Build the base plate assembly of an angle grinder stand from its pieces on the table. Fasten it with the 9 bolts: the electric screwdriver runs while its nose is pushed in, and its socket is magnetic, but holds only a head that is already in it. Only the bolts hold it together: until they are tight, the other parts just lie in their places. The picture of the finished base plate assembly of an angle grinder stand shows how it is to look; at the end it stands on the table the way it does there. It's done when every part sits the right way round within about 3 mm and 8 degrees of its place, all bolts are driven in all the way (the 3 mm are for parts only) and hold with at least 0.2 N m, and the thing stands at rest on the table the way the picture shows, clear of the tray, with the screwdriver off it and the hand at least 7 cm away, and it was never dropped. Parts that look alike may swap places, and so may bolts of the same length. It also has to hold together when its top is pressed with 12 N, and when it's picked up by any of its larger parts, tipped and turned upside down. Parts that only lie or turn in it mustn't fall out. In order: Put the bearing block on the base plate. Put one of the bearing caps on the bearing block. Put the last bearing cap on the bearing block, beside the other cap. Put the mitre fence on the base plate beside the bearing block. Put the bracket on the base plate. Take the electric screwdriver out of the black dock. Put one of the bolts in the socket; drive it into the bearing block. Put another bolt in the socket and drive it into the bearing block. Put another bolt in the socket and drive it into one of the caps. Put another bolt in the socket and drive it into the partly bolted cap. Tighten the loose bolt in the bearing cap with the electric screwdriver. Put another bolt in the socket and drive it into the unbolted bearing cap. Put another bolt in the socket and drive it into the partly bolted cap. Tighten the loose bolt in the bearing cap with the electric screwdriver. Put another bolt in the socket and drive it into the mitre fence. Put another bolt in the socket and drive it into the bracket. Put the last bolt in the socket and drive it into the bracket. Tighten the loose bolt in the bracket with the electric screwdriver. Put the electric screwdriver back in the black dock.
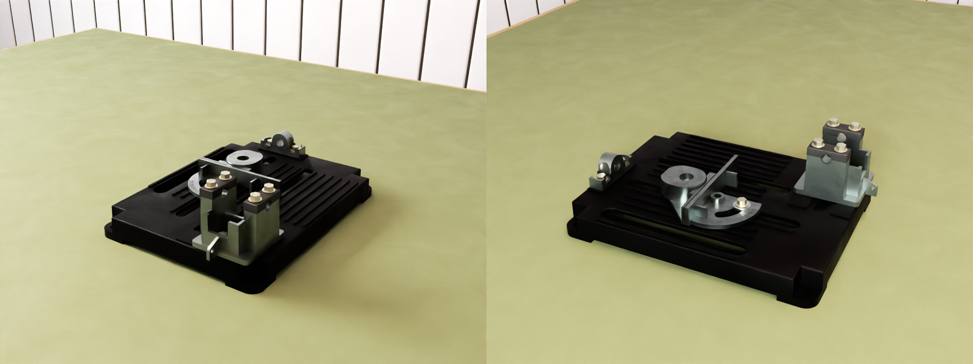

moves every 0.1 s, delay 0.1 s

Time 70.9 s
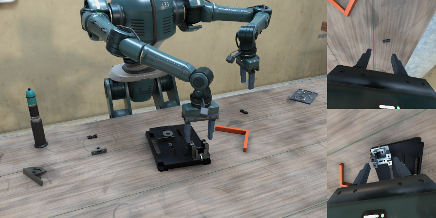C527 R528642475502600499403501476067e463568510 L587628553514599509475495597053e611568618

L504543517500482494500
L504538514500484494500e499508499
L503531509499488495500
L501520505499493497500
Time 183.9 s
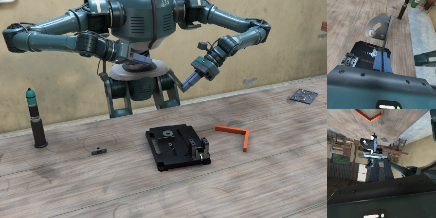C527 R484587508583544534447545572014e372566524 L517615506434570473469507595003e597575579

R473509484474486512500 L500546480510502471500
R474509484475485513500 L500545481510502471500
R474509484475483514500 L500543483510503471500
R474508484476482514500 L500538486510503474500
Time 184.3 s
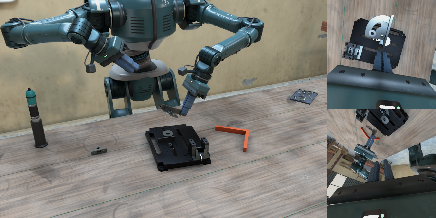C527 R472590501566570527426555539014e373563523 L517634498470595488475505597003e579571559

R474508484479481514500 L500533489508502478500
R474507485480480515500 L500526493506502483500
R474507485481479516500 L500517496503501490500
R476506486483478517500 L500509498501501496500
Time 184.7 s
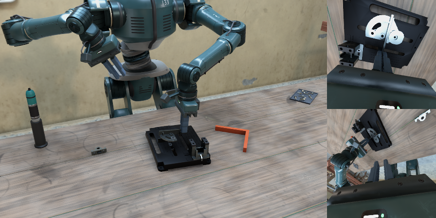C527 R461593494542589518410543499014e376561520 L516647493499600499479501598003e563572550

R479506487485477517500 L500504500501500499500
R481505488487477517500e510492491
R482504489489479517500
R485502491491482514500
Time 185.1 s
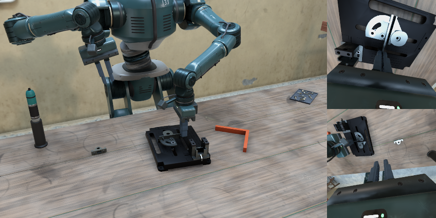C527 R452595488514599508409516462014e380558517 L516649493501600500478500598003e562572550

R489502494494488510500
R493501496497493506500
hold
hold
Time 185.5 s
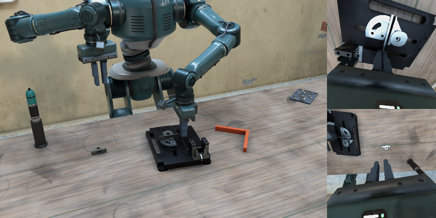C527 R448596486501600501415501447014e381558516 L516649493501600500479500598003e562573550

R500500500
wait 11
L499501501
L499503502
L499505502500501500500
